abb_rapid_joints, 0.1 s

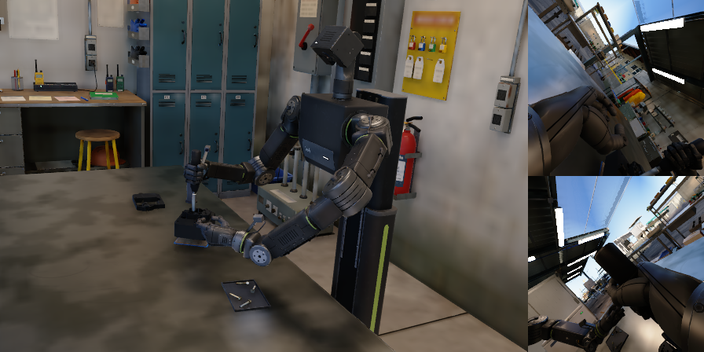R joints 12 29 -13 101 120 -50 5, 481 -90 238, -25 97 5, 95 24 18, 0, tips 31 54 86, 16 29 61, 5 28 61, -7 24 58, -18 23 57. L joints 70 44 -121 90 -98 -53 -91, 533 86 157, 7 -98 20, -100 -7 2, 8, tips 14 -24 90, 15 -55 92, 5 -36 62, -8 -34 55, -18 -33 50. Torso joints 713. Base. Camera 1020 1390 699, -43 -86 -28, -90 43 6
T_ROB_R: MoveAbsJ [11.5,28.5,-12.8,100.8,119.7,-50.0,5.3], vmax, fine, tool0;
T_ROB_R: g_MoveTo 0.0;
T_ROB_R: Set_thumb [30.8,54.4,85.6];
T_ROB_R: Set_index [16.4,28.9,60.9];
T_ROB_R: Set_middle [4.7,27.5,60.8];
T_ROB_R: Set_ring [-7.3,23.7,58.2];
T_ROB_R: Set_little [-17.5,23.0,57.5];
T_ROB_L: MoveAbsJ [70.4,44.3,-120.7,90.0,-98.1,-52.5,-90.6], vmax, fine, tool0;
T_ROB_L: g_MoveTo 8.3;
T_ROB_L: Set_thumb [14.3,-24.3,90.1];
T_ROB_L: Set_index [14.5,-54.6,91.8];
T_ROB_L: Set_middle [5.0,-36.0,61.7];
T_ROB_L: Set_ring [-8.0,-34.2,55.4];
T_ROB_L: Set_little [-17.8,-33.0,50.0];
Set_torso [712.6];
Set_base [0.0,0.0,0.0];

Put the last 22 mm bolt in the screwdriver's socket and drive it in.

T_ROB_R: MoveAbsJ [11.3,28.3,-12.7,100.3,119.9,-50.4,5.0], vmax, fine, tool0;
T_ROB_R: Set_thumb [28.2,62.9,80.1];
T_ROB_R: Set_index [17.6,37.9,43.0];
T_ROB_R: Set_middle [4.2,38.5,46.8];
T_ROB_R: Set_ring [-8.4,36.5,43.0];
T_ROB_R: Set_little [-18.6,34.0,37.5];
T_ROB_L: MoveAbsJ [70.4,44.3,-120.7,90.0,-98.0,-52.4,-90.6], vmax, fine, tool0;
T_ROB_L: Set_thumb [14.3,-24.2,90.2];
T_ROB_L: Set_index [14.7,-54.6,91.8];
T_ROB_L: Set_middle [5.0,-36.4,61.3];
T_ROB_L: Set_little [-17.5,-33.1,49.7];
